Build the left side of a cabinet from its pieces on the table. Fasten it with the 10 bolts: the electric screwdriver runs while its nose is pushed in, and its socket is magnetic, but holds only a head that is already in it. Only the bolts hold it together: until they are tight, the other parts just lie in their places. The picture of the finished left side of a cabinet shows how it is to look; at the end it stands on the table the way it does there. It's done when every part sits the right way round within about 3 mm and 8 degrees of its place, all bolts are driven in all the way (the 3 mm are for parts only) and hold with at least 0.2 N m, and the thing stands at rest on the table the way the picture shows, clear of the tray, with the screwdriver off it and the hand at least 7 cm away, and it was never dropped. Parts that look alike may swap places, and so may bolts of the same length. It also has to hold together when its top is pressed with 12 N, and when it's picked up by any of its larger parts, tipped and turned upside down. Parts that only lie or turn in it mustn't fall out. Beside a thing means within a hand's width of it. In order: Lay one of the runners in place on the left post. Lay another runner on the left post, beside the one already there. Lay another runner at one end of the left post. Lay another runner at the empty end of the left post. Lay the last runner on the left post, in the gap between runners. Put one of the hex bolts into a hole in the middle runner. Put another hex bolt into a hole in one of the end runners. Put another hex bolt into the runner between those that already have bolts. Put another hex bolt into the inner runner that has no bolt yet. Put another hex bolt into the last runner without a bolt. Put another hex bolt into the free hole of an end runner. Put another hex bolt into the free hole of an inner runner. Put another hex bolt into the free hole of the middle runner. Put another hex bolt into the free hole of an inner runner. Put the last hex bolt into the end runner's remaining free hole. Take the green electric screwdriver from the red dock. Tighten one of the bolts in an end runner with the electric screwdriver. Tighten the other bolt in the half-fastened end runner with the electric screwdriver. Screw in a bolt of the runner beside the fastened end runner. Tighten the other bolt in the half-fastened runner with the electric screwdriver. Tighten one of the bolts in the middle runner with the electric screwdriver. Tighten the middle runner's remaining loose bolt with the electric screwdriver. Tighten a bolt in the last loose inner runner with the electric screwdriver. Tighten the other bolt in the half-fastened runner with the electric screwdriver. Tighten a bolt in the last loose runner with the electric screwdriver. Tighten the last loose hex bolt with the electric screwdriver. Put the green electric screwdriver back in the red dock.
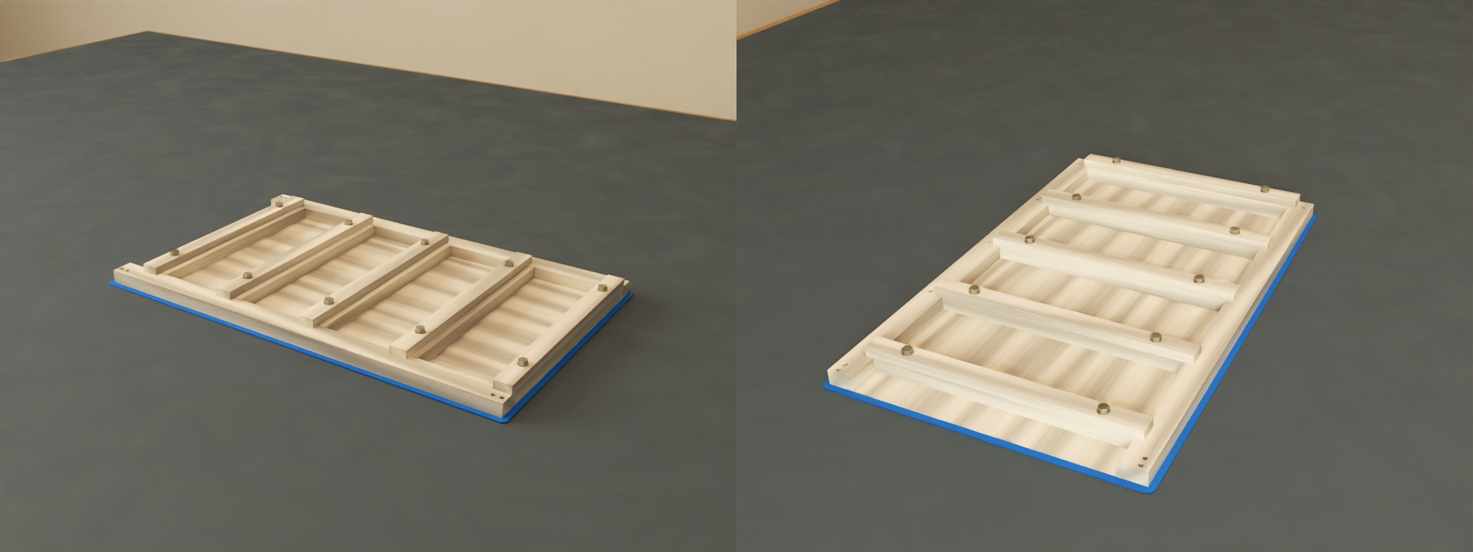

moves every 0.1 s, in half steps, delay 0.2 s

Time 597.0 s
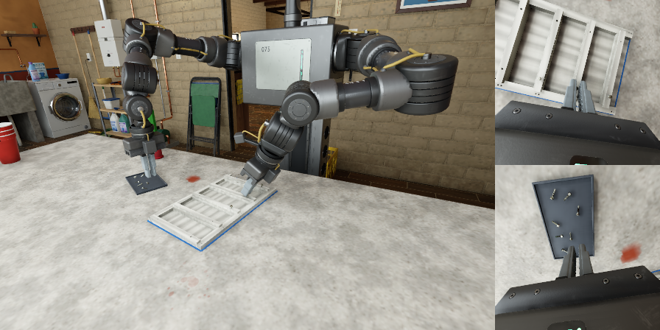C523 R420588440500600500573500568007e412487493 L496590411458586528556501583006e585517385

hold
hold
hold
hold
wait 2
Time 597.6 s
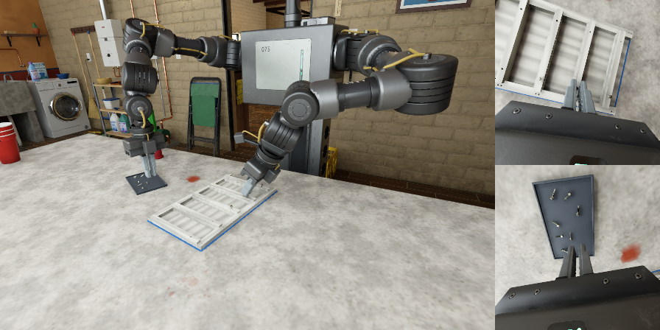C523 R420588440500600500573500568007e412487493 L496590411458586528556501583006e585517385

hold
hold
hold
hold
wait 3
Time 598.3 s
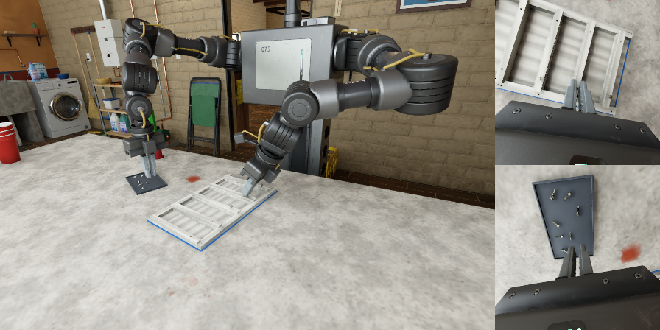C523 R420588440500600500573500568007e412487493 L496590411458586528556501583006e585517385

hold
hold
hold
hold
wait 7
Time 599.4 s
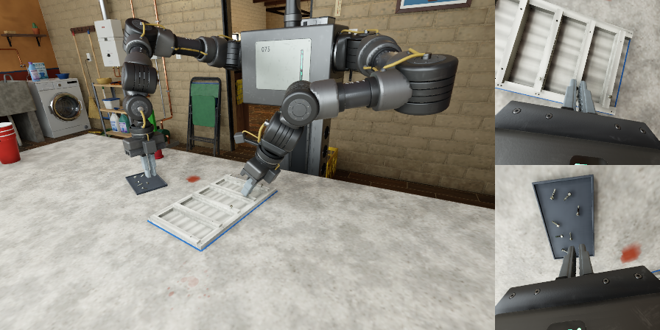C523 R420588440500600500573500568007e412487493 L496590411458586528556501583006e585517385

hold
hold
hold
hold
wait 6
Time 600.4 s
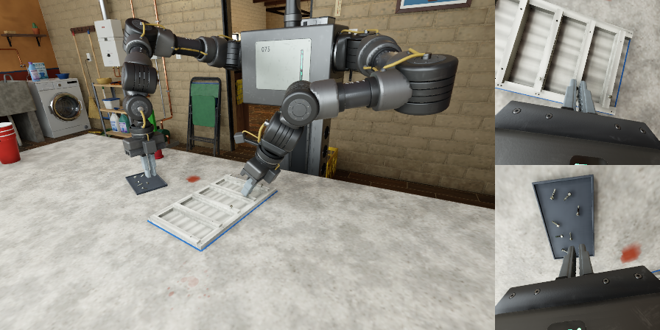C523 R420588440500600500573500568007e412487493 L496590411458586528556501583006e585517385

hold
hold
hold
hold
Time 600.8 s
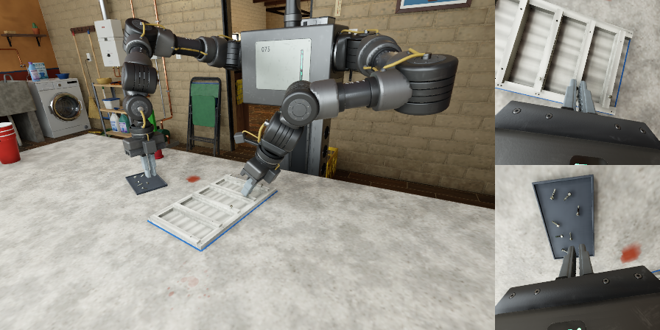C523 R420588440500600500573500568007e412487493 L496590411458586528556501583006e585517385

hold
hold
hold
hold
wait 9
